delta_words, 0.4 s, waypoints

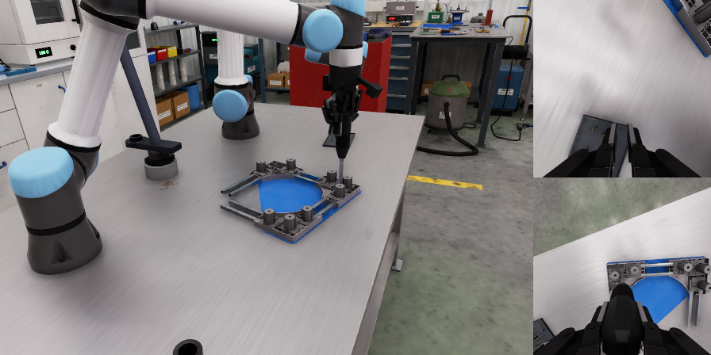R 178 322 964, 0 100 2, -70 1 -71, 34. L 217 457 1308, -23 97 -11, -97 -24 -1, 13. Camera 1283, -2 43 90, 100 4 0

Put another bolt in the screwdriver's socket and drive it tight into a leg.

R up 1 close 10 L left 7 down 8 away 28 cw 20 tipright 14 close 5
